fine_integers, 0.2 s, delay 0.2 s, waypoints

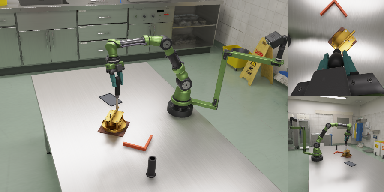R 320 -313 274, 13 25 -96, 89 -46 0, 38. Camera 1715 333 1079, -82 -28 -50, -36 93 7
31956,-31282,27380,-25400,-15395,-3621,3771

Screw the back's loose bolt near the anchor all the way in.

31869,-31382,28272,-25397,-15325,-3555,0
